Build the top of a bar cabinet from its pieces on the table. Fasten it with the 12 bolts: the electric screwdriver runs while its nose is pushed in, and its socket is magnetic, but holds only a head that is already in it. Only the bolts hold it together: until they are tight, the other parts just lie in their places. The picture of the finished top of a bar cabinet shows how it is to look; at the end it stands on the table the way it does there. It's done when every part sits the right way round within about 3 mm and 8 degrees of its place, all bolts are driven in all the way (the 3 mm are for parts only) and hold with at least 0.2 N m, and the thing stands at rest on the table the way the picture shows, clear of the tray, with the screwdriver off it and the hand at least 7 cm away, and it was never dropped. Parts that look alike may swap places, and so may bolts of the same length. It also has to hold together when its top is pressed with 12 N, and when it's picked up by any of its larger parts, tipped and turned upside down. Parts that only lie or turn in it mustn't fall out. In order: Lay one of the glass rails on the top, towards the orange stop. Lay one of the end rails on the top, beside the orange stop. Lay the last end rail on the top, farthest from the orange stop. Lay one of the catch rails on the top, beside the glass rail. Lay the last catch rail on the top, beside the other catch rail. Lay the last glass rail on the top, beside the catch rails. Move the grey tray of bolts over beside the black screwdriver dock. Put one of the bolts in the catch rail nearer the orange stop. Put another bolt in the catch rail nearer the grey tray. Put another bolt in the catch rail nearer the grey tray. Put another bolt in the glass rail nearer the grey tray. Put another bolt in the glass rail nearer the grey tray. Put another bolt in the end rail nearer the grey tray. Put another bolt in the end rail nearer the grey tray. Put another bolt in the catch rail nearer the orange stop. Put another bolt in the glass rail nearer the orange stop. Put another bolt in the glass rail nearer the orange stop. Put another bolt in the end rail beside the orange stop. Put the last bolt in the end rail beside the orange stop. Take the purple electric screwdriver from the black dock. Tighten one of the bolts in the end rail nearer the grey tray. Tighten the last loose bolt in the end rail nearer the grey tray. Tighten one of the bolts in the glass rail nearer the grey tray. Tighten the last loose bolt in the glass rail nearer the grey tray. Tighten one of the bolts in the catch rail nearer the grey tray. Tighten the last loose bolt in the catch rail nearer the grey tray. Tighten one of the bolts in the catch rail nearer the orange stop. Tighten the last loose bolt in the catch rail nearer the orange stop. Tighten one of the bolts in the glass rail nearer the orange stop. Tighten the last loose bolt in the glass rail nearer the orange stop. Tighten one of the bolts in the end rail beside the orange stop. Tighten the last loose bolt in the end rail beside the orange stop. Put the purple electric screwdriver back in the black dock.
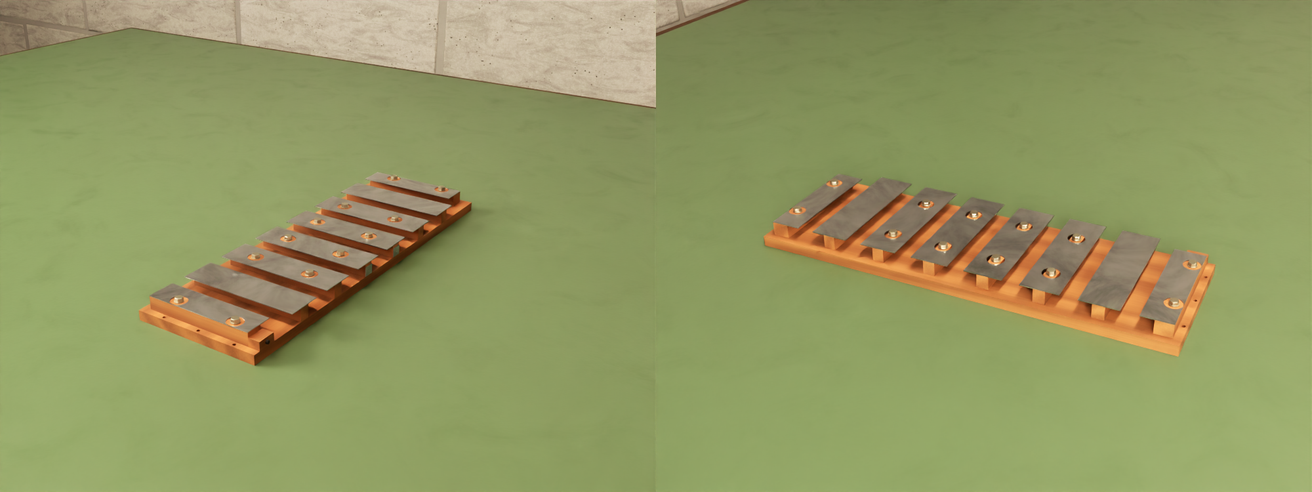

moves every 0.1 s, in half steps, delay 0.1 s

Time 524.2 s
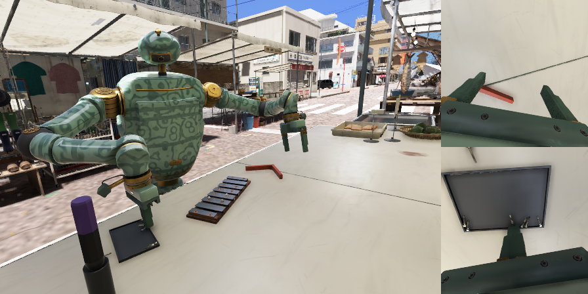C514 R442588393505600505431500573000e369528405 L575567487512598483539480410105e556528566

R491498495
R496496500
R501494502496502501500
R503490501493502505514
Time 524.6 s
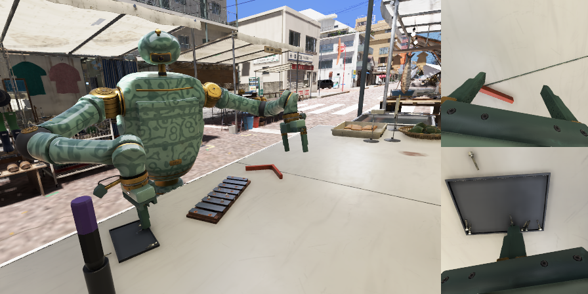C514 R441588392505600504431501573000e368527406 L575567487512598483539480410105e556528566

R499490498488500513508
R494492496481500523500
R491496495472500528504
R493496494471500531507
